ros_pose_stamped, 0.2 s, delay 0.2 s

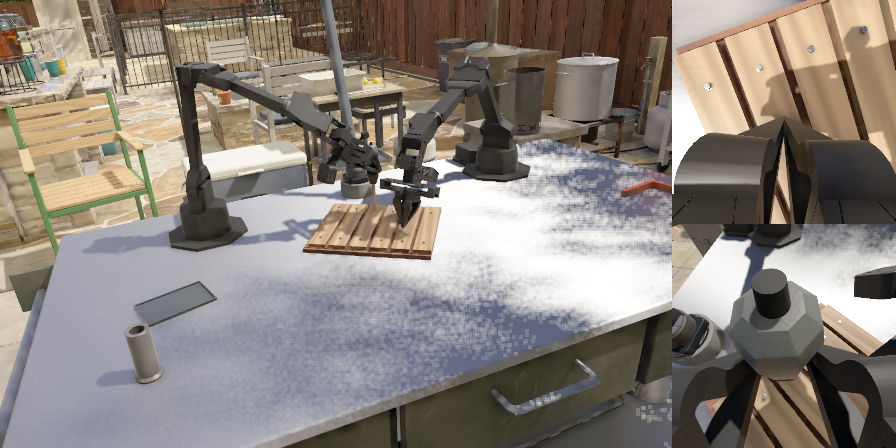R 194 -26 140, -15 68 -72, 97 23 1, 31. L 350 -19 40, 13 -22 -97, -86 -52 1, 0. Camera 1384 -551 574, -86 29 -41, 35 93 -8
right_pose: {position: {x: 0.1944, y: -0.0264, z: 0.1399}, orientation: {x: -0.572, y: -0.728, z: -0.237, w: 0.293}}
right_gripper: {position: 0.0307}
left_pose: {position: {x: 0.3498, y: -0.0194, z: 0.0401}, orientation: {x: 0.863, y: -0.488, z: 0.112, w: 0.066}}
left_gripper: {position: 0.0000}

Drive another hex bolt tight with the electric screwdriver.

right_pose: {position: {x: 0.1944, y: -0.0265, z: 0.1397}, orientation: {x: -0.572, y: -0.728, z: -0.238, w: 0.293}}
right_gripper: {position: 0.0261}
left_pose: {position: {x: 0.3498, y: -0.0194, z: 0.0400}, orientation: {x: 0.863, y: -0.488, z: 0.112, w: 0.066}}
